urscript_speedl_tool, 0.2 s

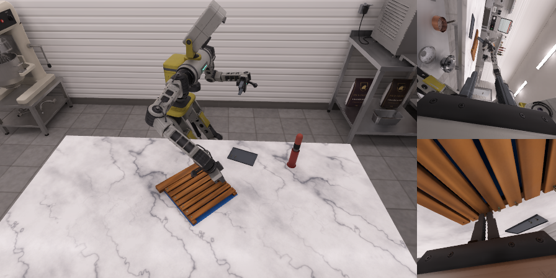R 54 945 796, 45 87 18, -37 0 93, 6. L 200 847 1479, -32 -1 -95, 0 -100 1, 40. Base. Camera 987, -1 65 76, 100 1 0

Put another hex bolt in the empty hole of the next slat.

speedl(in_tool([-0.001, 0.000, -0.002, 0.00, 0.00, 0.00]), a=5) # right
rq_move(255) # right
speedl(in_tool([0.000, 0.000, 0.000, 0.00, 0.00, 0.00]), a=5) # left
rq_move(162) # left
set_base([0.000, 0.000, 0.00])
